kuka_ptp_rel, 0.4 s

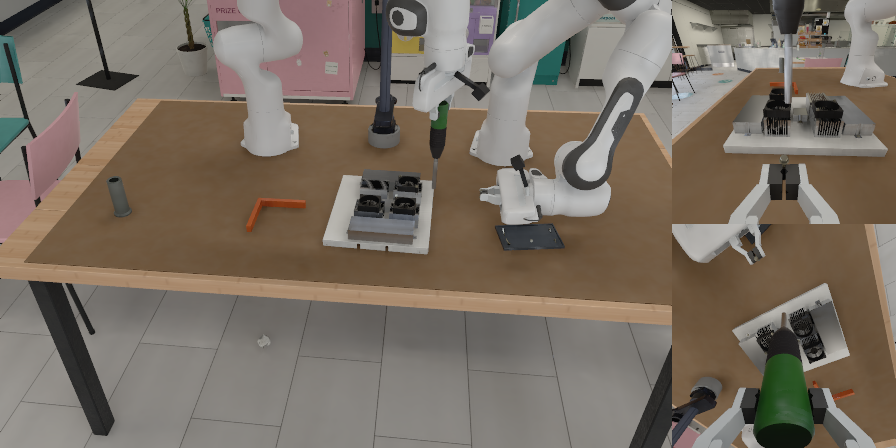R joints 27 19 30 97 -10 67 -1, 443 154 324, -1 0 -100, 88 -48 -1, 37. L joints -69 47 47 139 50 66 23, 449 278 104, 0 -100 -1, -100 0 -1, 2. Camera 1746 107 939, -80 -12 -59, -13 99 -3

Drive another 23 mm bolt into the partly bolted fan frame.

R: PTP_REL {A1 7.31, A2 8.64, A3 -2.66, A4 -14.65, A5 -2.56, A6 6.39, A7 18.73}
R: GRIP(0.0)
L: GRIP(4.5)
